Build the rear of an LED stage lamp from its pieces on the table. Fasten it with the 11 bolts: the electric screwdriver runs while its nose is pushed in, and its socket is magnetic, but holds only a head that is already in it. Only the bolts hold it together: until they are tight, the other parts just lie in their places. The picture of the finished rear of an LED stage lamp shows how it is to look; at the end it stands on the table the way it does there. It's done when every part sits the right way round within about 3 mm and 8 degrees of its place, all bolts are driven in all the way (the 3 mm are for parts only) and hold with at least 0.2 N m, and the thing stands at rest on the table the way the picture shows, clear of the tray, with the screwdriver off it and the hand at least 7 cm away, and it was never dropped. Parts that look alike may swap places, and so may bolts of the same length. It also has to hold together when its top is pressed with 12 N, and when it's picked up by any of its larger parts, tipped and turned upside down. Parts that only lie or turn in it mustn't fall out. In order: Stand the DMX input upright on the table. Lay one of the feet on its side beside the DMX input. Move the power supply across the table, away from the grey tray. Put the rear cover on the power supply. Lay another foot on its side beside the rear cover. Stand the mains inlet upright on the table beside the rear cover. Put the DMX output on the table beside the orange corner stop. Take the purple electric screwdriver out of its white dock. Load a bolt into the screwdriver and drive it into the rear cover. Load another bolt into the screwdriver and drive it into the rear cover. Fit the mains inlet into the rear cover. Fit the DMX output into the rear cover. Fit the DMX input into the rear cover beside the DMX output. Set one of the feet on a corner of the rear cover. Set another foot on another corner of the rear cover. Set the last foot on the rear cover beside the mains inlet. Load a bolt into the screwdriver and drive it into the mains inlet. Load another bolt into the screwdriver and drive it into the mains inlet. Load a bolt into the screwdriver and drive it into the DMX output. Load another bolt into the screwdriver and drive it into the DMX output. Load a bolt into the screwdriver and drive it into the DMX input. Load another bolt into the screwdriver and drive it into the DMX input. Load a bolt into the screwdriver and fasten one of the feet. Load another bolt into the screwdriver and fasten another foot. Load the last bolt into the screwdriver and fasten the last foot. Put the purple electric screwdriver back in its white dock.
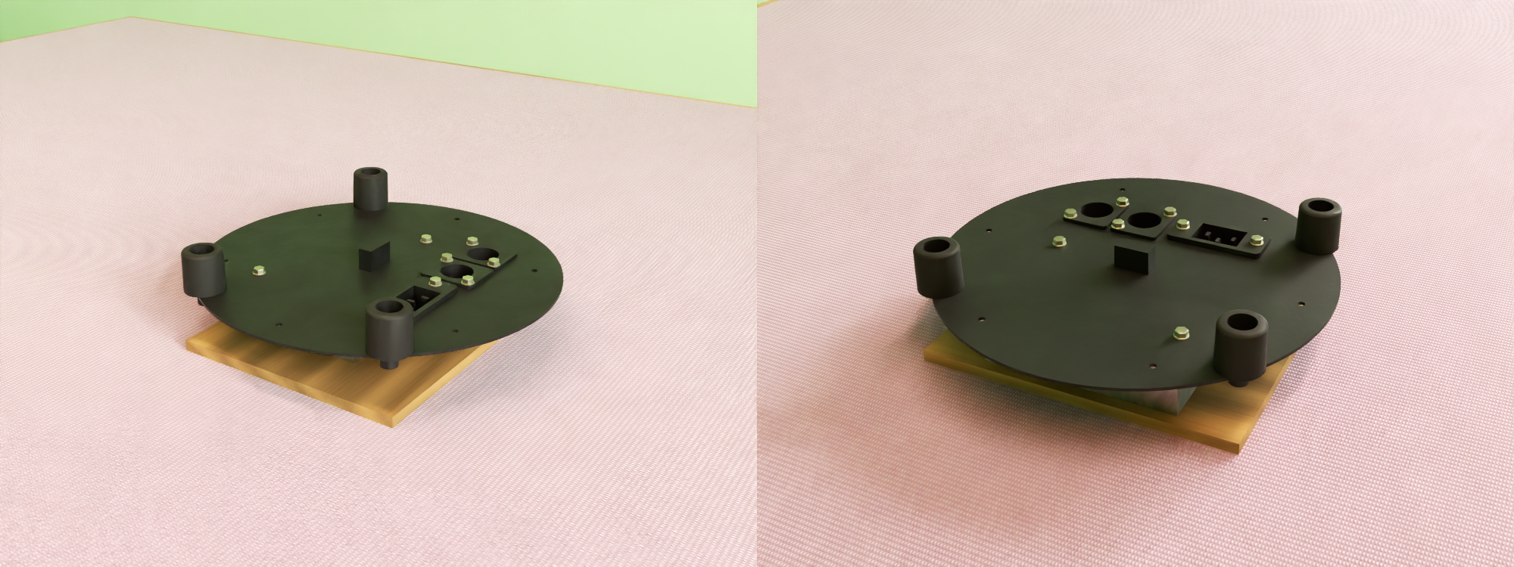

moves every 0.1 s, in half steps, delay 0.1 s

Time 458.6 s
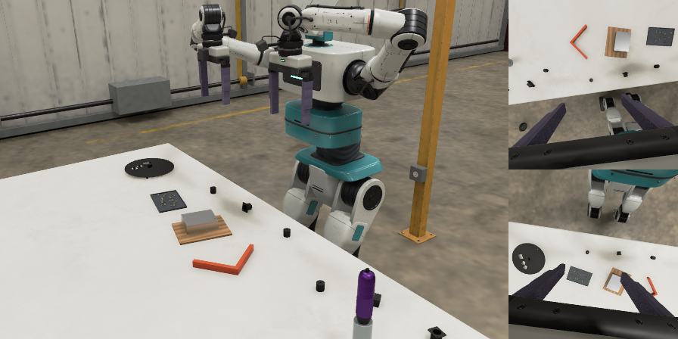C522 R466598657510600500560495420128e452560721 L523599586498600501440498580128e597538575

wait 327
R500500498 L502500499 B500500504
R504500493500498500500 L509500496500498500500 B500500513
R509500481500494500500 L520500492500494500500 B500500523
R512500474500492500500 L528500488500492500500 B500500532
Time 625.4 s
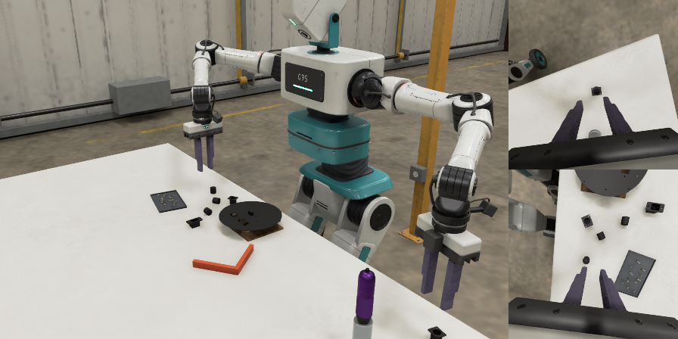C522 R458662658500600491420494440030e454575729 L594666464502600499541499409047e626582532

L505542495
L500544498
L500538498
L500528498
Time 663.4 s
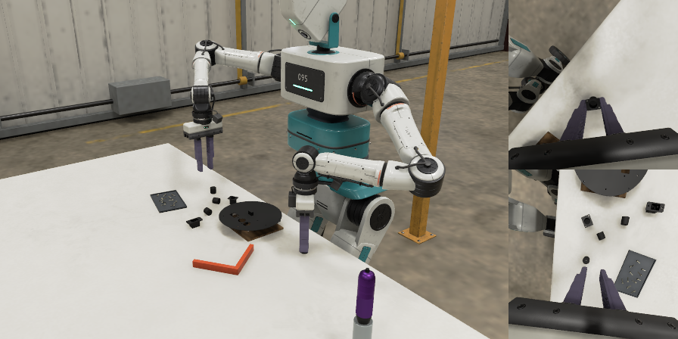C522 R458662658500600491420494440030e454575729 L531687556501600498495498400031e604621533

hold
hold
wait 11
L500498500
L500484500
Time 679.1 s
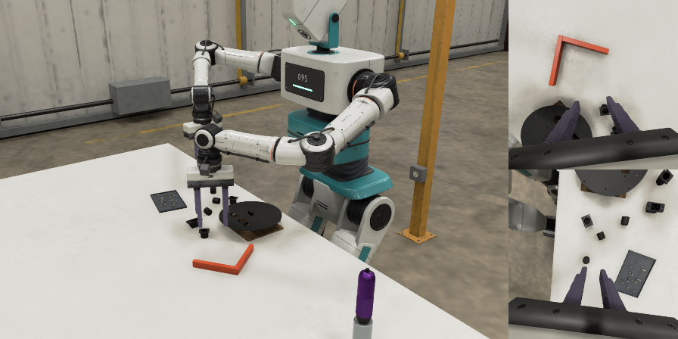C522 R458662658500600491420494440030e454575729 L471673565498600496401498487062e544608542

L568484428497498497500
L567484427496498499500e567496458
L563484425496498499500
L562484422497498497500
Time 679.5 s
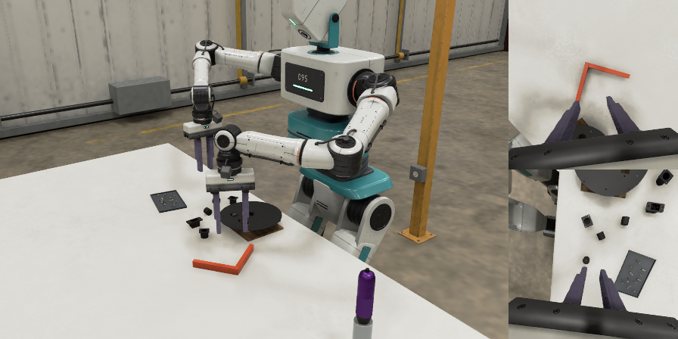C522 R458662658500600491420494440030e454575729 L484670551498600494401497486062e560607532

L562484422497498497500
L563484425
L567482425496498499500
L565480425
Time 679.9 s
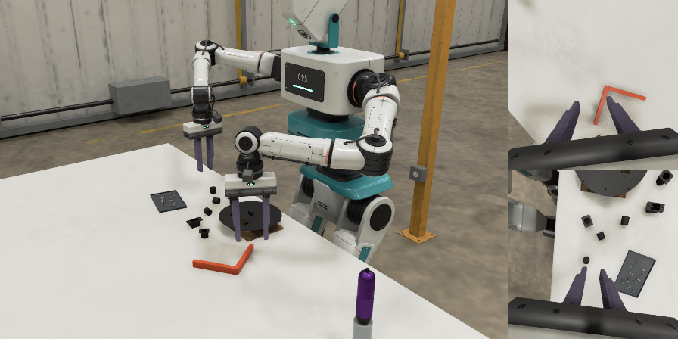C522 R458662658500600491420494440030e454575729 L498666534499600491401498485062e575603526

L563480425496498499500
L564482423
L565482425496500499500
L567482425494498499500
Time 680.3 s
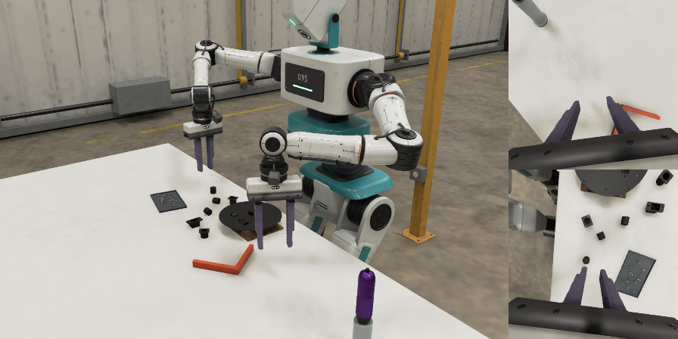C522 R458662658500600491420494440030e454575729 L513662516499599489401497484062e590598524

L567484425
L565484423496498499500
L562484422496498499500
L561482424496498499500
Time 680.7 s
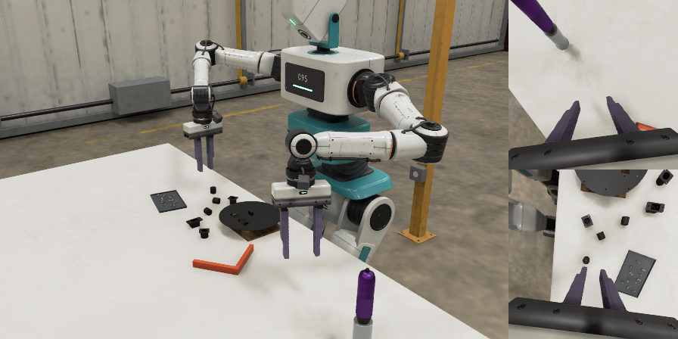C522 R458662658500600491420494440030e454575729 L529658497500599485401497483062e602594524

L563482425496498499500
L565482423496498499500
L564482423494498499500
L556484427
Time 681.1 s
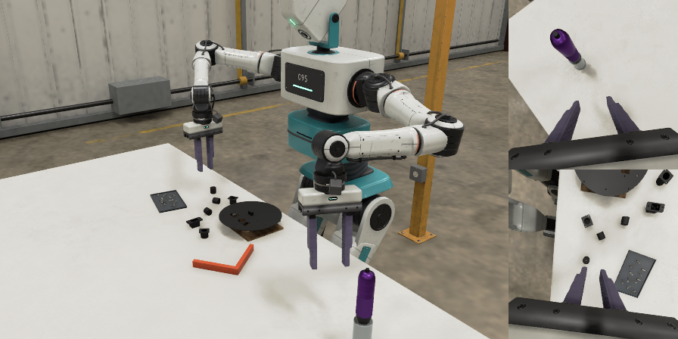C522 R458662658500600491420494440030e454575729 L542654482500599483402497482062e609591525

L542494436
L527504447498500500500
L511510462
L504508476
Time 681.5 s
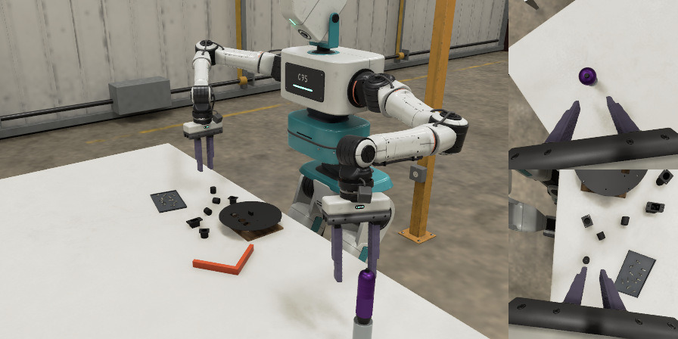C522 R458662658500600491420494440030e454575729 L550654468500598482402497482062e609591525

hold
hold
hold
L500502500
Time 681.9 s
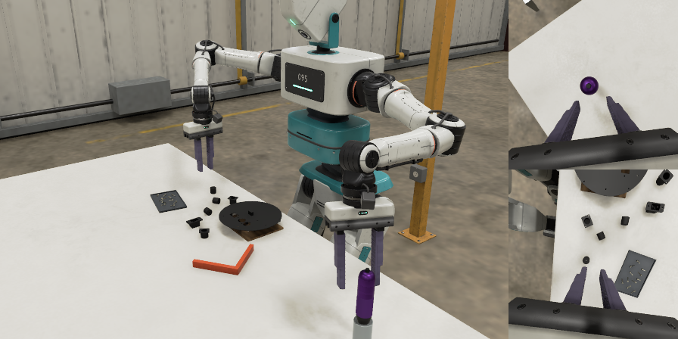C522 R458662658500600491420494440030e454575729 L550654467500598481402497482062e608591525

hold
hold
hold
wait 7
L501502494
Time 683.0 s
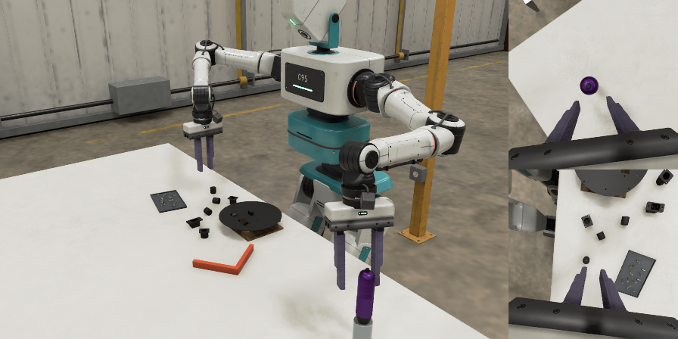C522 R458662658500600491420494440030e454575729 L550654467501598481402497482062e608591525

L503510480
L503518468
L504522466
L506522466498500500500
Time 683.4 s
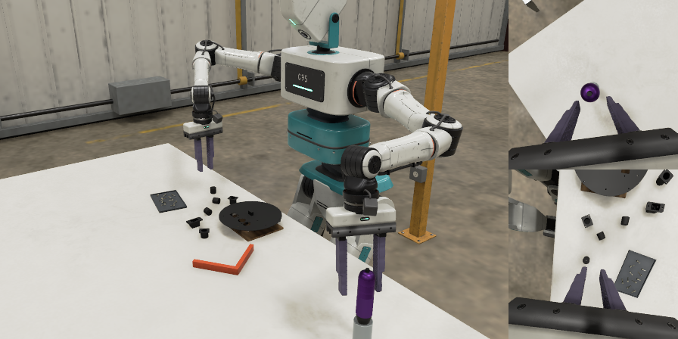C522 R458662658500600491420494440030e454575729 L551658461500598482402497482062e604593524

L506520466
L505516472
L501508486
hold
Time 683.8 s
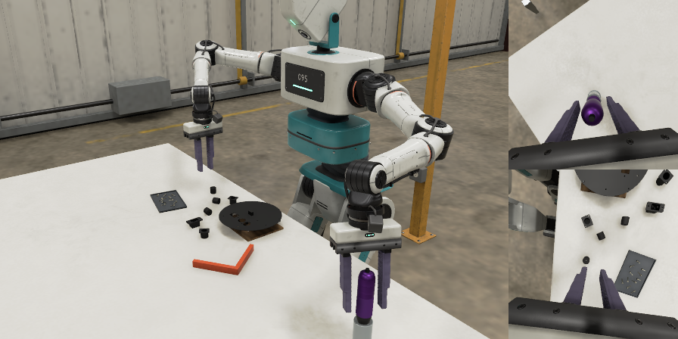C522 R458662658500600491420494440030e454575729 L552661456501598481402497482062e600594524

hold
hold
hold
L500500500500500500460
L500500500500500500460
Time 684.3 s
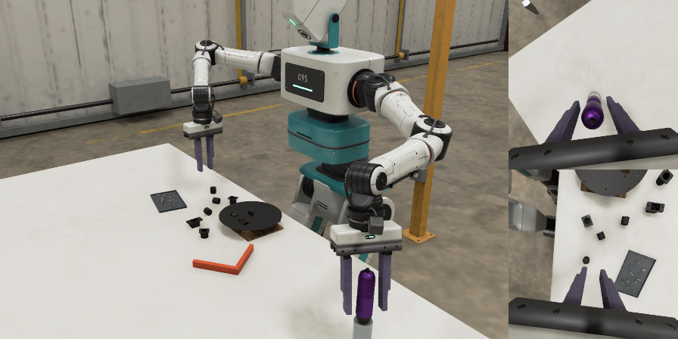C522 R458662658500600491420494440030e454575729 L552661455501598481402497482062e600594524

L500500500500500500460
L500500500500500500460
L502500500500500500490
L502500500500500500490
L502500500500500500490
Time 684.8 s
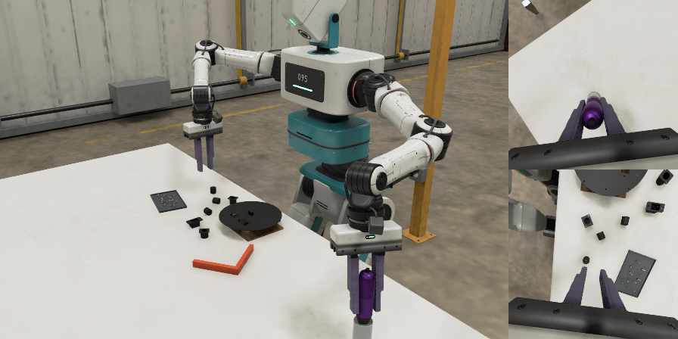C522 R458662658500600491420494440030e454575729 L552661455500598481402497482033e600594524

hold
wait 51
R499502498500498500479
R483508486500482500500
R464516471500462500500
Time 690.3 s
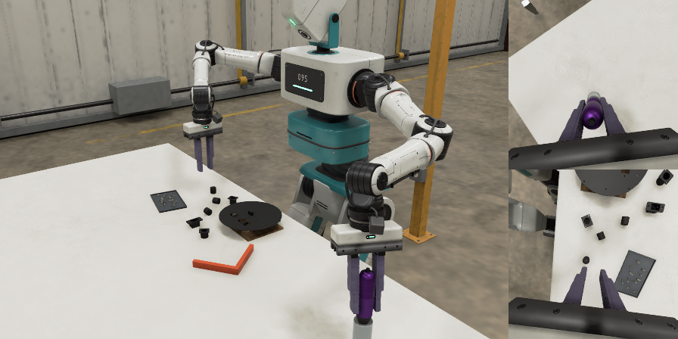C522 R458663657500600491422494438030e453575728 L552661455500598481402496482033e601594524

R445526454500444500500
R433532443500430500500
R428532438500424502500
R428530438500424502500e488518427
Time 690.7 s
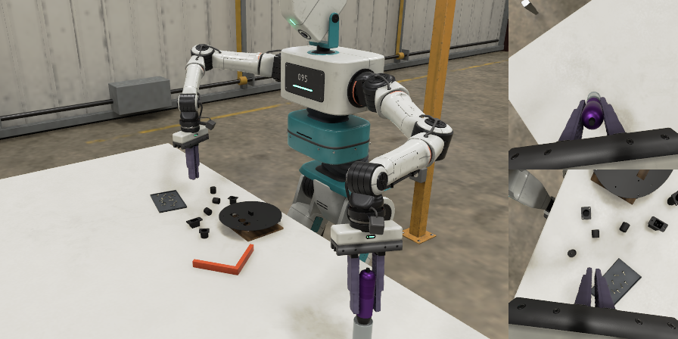C522 R442670647506600493464495407007e450579714 L552661455500598481402496482033e601594524

R430530438498424501500
R436532442498428501500
R456534459500452502500
R479532476499478504500
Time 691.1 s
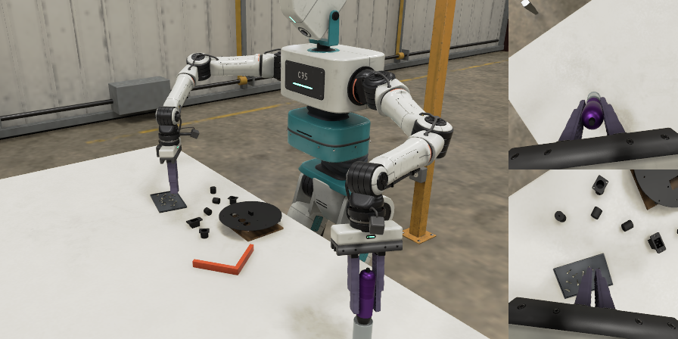C522 R428676637509599496510495401007e449585698 L552661455500598481402496482033e601593524

R492530492499492504500
R496522499
R498512500
hold
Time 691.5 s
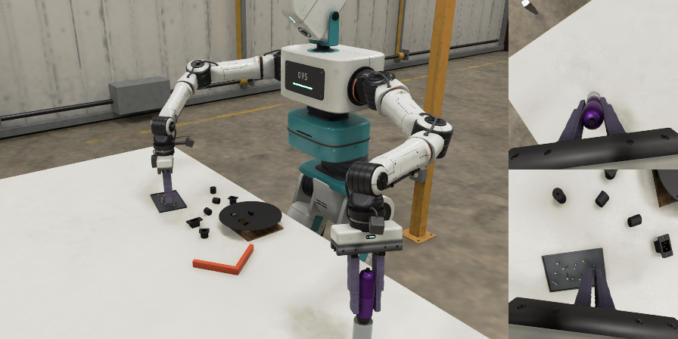C522 R426682635508600496516495401007e449588696 L552661455500598481402496482033e601593524

R500500500
hold
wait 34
R500504500
R502512500498502500500
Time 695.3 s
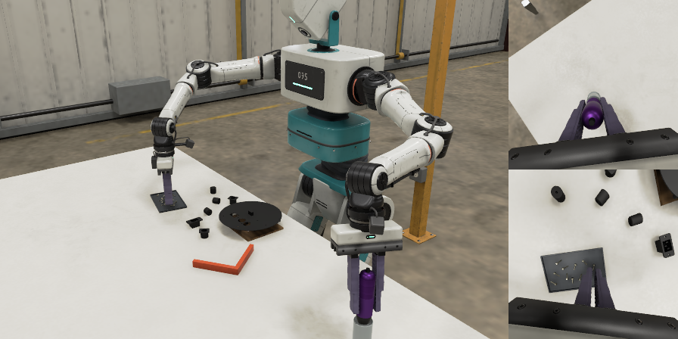C522 R426682635508600496516495401007e449588696 L552661455500598481402496482033e601593524

R502514500
R501512502500502498500
R500510500
R500510498
